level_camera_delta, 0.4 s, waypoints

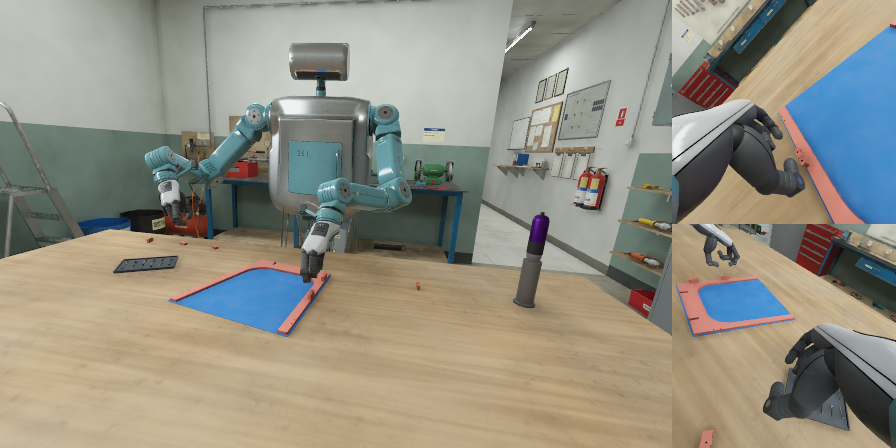R -445 240 907, 35 92 16, 18 11 -98, 20, tips 17 22 107, 17 71 108, 6 43 74. L -43 299 664, -2 100 -1, 25 2 97, 21, tips 17 -21 106, 17 -72 108, 6 -44 74. Base. Camera 353, 1 24 97, 100 -4 0

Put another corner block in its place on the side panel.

R499543557511464459501t500500500i500500500m500500500 L500500500500500500501t500500500i500500500m500500500 B500500500
